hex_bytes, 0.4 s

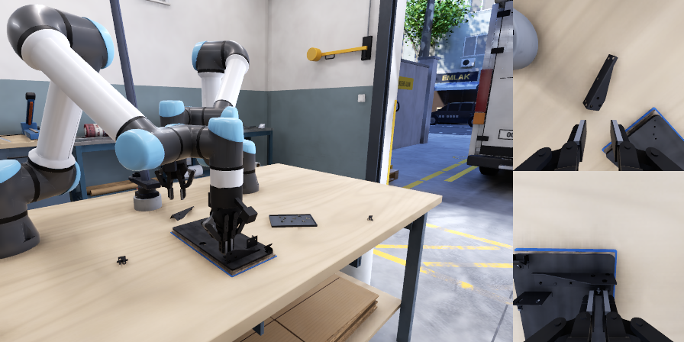R -73 324 652, -2 100 1, -75 -1 -67, 8. L -266 282 940, 0 100 0, 100 0 -5, 30. Camera 379, 0 22 98, 100 0 0

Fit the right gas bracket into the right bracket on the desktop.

80D807820800800800FFF801800800800800800A60
